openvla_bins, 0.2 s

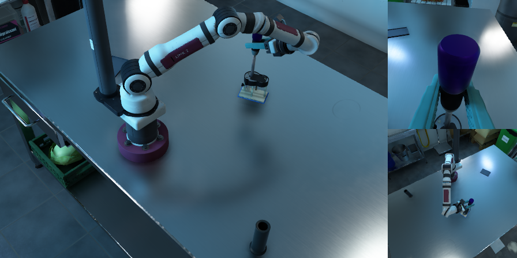R 203 -296 1496, -58 -15 80, 75 -47 46, 29. Camera 1102, 1 -69 -73

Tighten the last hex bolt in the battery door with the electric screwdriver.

128 128 128 128 128 128 0
